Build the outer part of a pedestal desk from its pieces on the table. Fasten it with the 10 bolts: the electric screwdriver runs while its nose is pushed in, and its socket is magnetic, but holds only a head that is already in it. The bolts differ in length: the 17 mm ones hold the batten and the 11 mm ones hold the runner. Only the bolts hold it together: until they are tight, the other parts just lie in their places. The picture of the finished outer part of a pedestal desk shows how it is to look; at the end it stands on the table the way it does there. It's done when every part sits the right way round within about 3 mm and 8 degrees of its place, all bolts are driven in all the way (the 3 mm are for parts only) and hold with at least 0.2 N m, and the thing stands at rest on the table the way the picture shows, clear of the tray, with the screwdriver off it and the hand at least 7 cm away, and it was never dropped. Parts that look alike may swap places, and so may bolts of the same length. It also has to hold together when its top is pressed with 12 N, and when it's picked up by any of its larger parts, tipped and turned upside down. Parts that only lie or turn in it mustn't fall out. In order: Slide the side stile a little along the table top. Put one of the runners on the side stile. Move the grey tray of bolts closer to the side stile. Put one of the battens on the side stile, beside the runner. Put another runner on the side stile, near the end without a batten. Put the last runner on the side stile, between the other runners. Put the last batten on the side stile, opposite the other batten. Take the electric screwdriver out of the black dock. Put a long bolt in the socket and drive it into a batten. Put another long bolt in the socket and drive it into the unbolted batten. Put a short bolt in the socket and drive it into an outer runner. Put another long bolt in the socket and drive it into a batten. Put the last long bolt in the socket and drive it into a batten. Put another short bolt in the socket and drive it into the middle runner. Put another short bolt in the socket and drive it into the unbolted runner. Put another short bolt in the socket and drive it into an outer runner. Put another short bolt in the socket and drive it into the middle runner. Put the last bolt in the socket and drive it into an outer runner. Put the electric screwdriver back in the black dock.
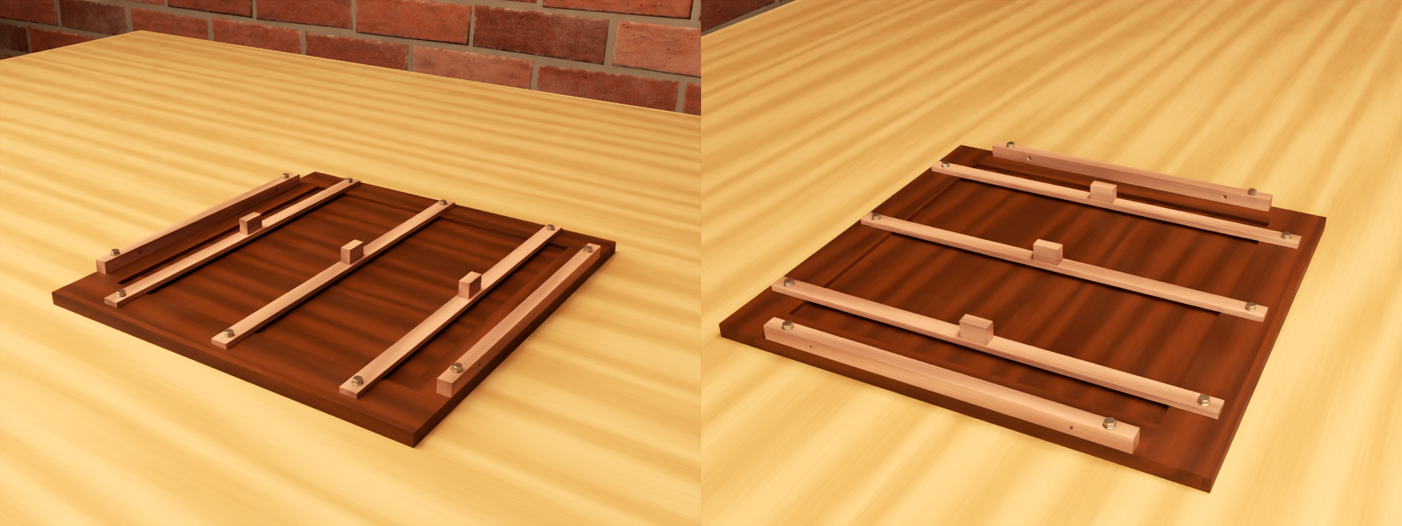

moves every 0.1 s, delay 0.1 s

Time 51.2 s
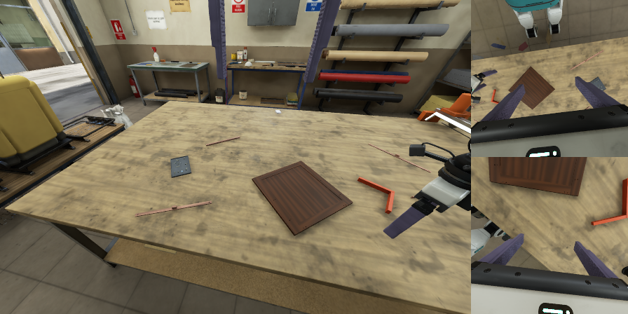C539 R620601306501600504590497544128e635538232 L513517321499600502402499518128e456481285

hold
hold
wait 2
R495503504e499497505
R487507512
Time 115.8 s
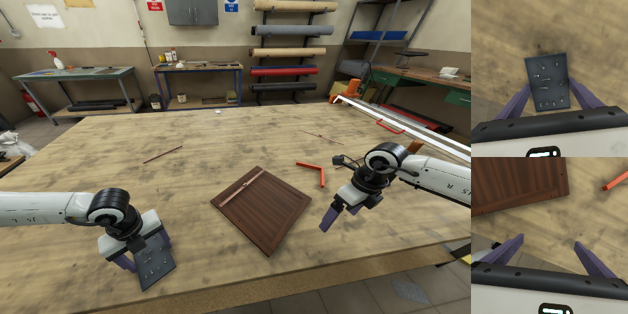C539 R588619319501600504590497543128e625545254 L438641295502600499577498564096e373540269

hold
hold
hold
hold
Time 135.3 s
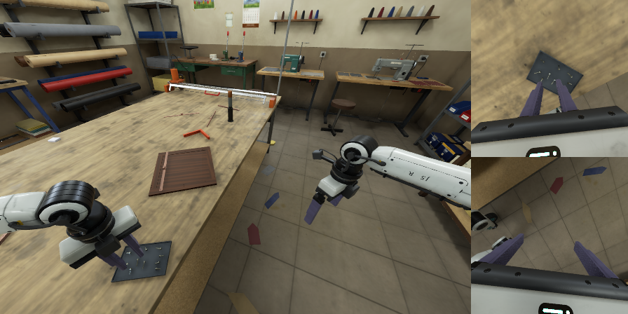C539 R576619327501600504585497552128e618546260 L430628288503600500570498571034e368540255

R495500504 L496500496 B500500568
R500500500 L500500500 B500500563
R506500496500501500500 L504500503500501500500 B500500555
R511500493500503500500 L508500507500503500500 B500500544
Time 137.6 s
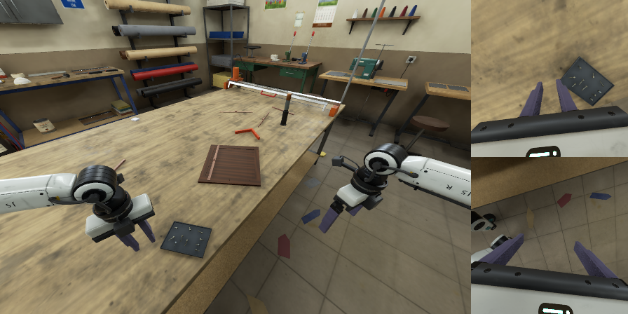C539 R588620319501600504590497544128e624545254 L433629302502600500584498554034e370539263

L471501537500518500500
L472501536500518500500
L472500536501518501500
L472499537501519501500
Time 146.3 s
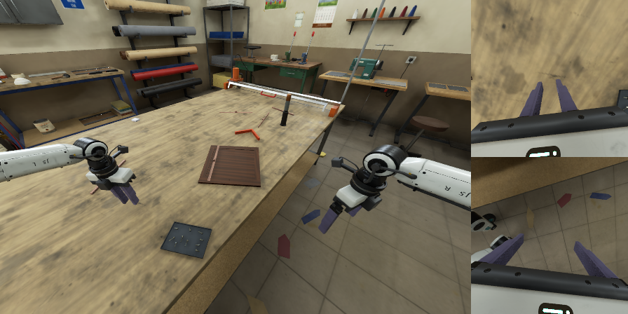C539 R588621319501600504590497544128e624545254 L396636342502600504600499492034e376540273

L458493521514500499495
L457493521515500498500
L456493521515500498500
L456493522515499499504
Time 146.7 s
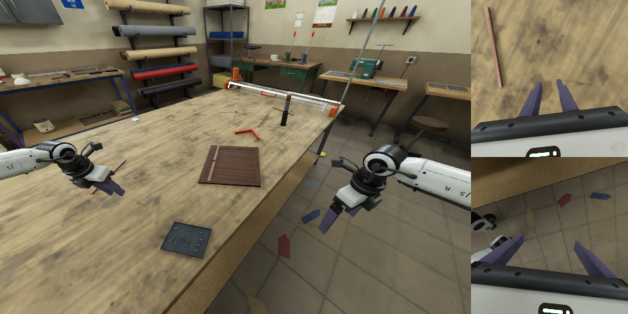C539 R588621319501600504590497544128e624545254 L377633352504597526600498491032e371540265

L456493522515499499500
L456492521515500499500
L456492521515500499500
L456493521515500499500
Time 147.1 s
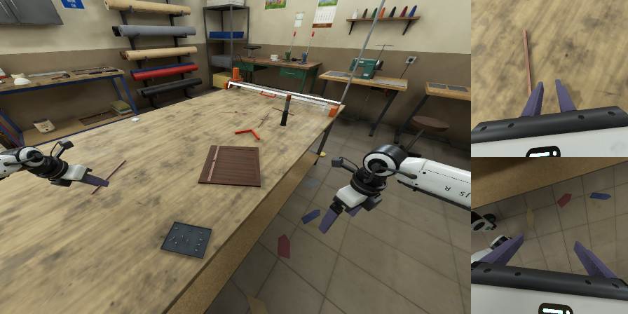C539 R588621319501600504590497544128e624545254 L357630362506588547600498491031e370541262

L465499517513500500500
L479508510508500501503
L492510505
L498505502501499500500
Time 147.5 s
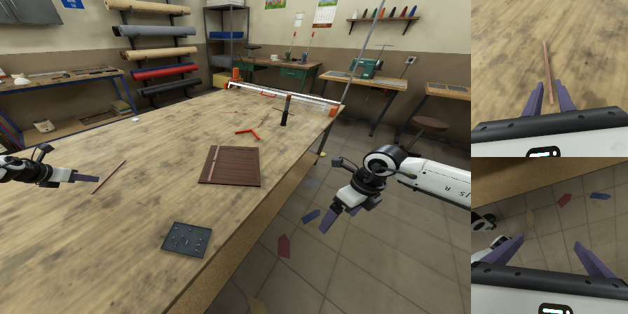C539 R588621319501600504590497544128e624545254 L344631369507580560600499491031e372545266

L500501500500499500496
L500500499500500500500
hold
L500500500500500500506
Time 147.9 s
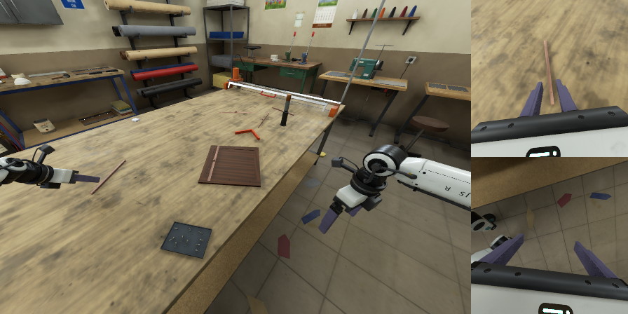C539 R588621319501600504590497544128e624545254 L344631369506580560600498492034e372546266

hold
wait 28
L500501500500500500495
L500508500
L501516499500501500500
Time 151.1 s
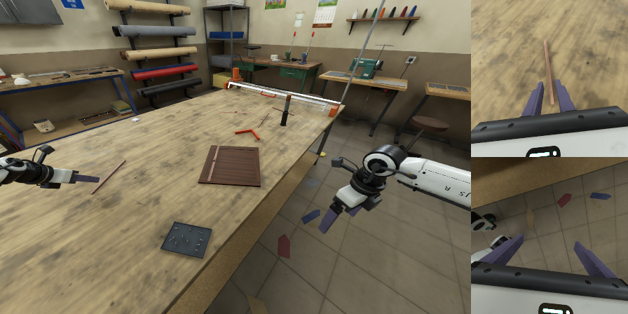C539 R588621319501600504590497544128e624545254 L344631369506580560600498492030e372546266

L500517500500501500505
L500514501
L499512500
L499511499
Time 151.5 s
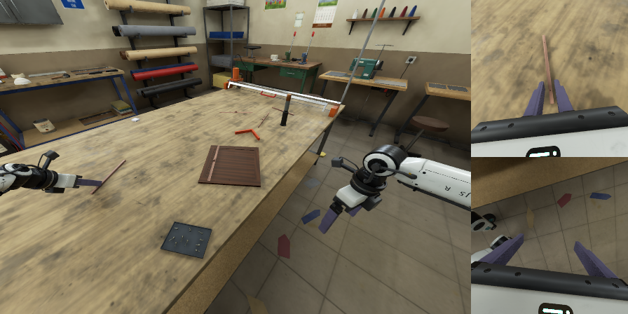C539 R588621319501600504590497544128e624545254 L344638369507580560600498491025e374550269

L499506500
L500502500
hold
L499500500500500500475
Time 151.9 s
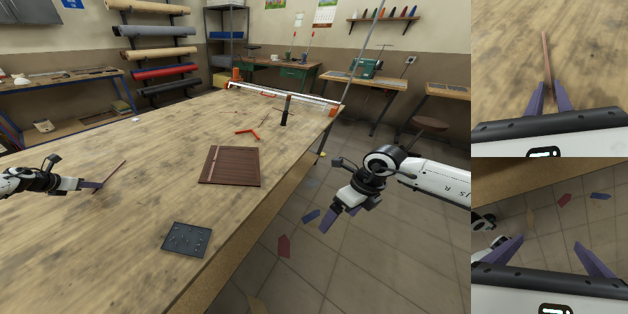C539 R588621319501600504590497544128e624545254 L344641369507580560600498490025e375552270

hold
hold
hold
hold
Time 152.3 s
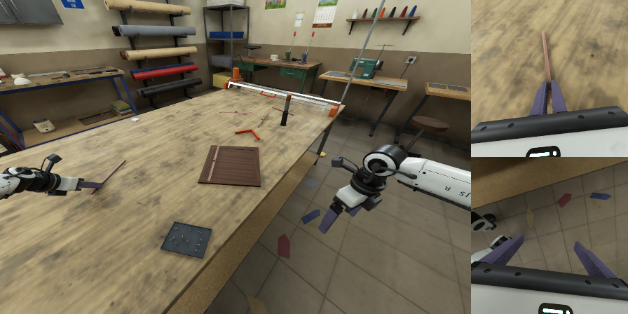C539 R588621319501600504590497544128e624545254 L344641369507580560600498490009e375552270

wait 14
R500500500500500500460
R500500500500500500460 L501495499
R500500500500500500460 L502487499
L508480498499501501500
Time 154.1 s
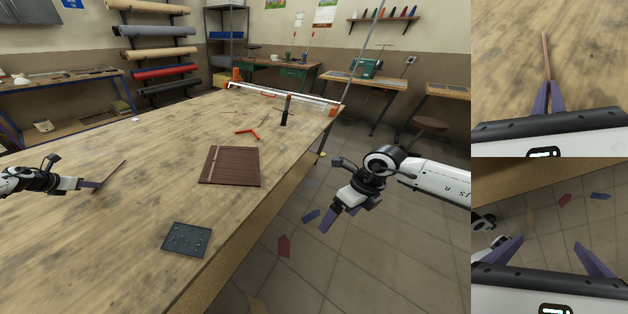C539 R588621319501600504590497544128e624545254 L344640369507580560600498491008e375551270

L518476496497504503500
R500500500500500500460 L529475492493509505500
R500500500500500500460 L539475488489514508500
R500500500500500500467 L543477486488515509500
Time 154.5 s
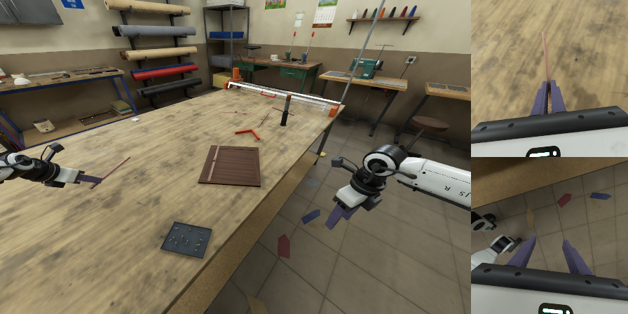C539 R588621319501600504590497544057e624545254 L354629366507584553598504481008e371543263

L543478486489515508500
L542479486488516507500
L542479485488516507500e502492507
L544479485488517506500
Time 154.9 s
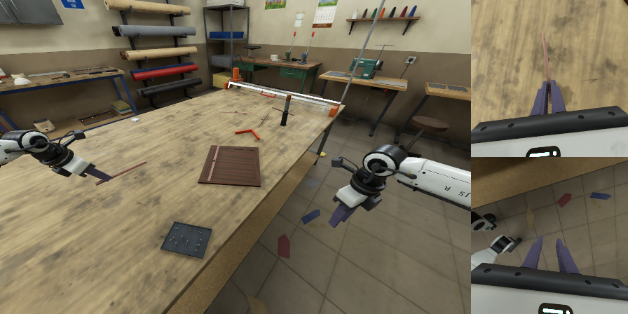C539 R588621319502600504590497544035e624545254 L372619359506593536590511457008e369540260

L545481486488517505500
L547484486489518504500
L549485486492518503500e506494513
Re501503499 L550488488499518500500
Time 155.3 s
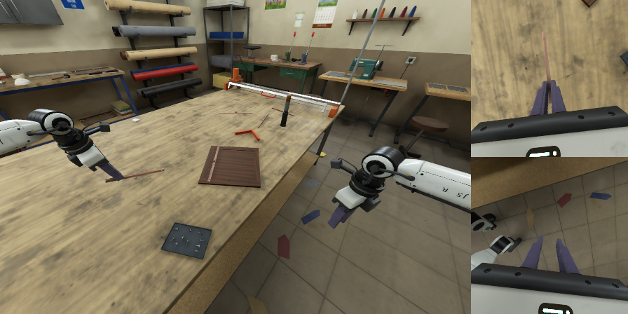C539 R588623319501600504590497544035e624546254 L391612353505598520575509434008e371538265

L551490491508518497500e495500490
Re501502499 L551491492514519496500
L552491493516518496500e493499484
Re500502499 L552494494516518497500
